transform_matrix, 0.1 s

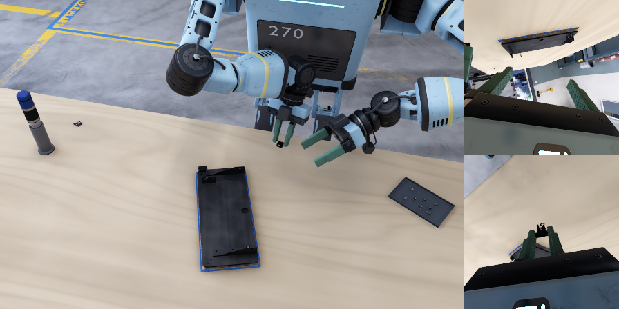R 270 -19 73, 32 -10 -94, 28 96 -1, 24. L 389 71 163, 49 -76 -42, 85 31 42, 110. Base. Camera 1185 43 959, -67 -15 -72, -23 97 1
right matrix: -0.905 0.279 0.322 0.270 0.261 0.960 -0.099 -0.019 -0.337 -0.006 -0.941 0.073; gripper: 0.024
left matrix: 0.185 0.853 0.488 0.389 0.566 0.314 -0.762 0.071 -0.803 0.417 -0.425 0.163; gripper: 0.110
base: 0.000 0.000 0.000

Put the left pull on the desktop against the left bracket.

right matrix: -0.918 0.228 0.325 0.302 0.216 0.974 -0.074 -0.027 -0.333 0.002 -0.943 0.099; gripper: 0.018
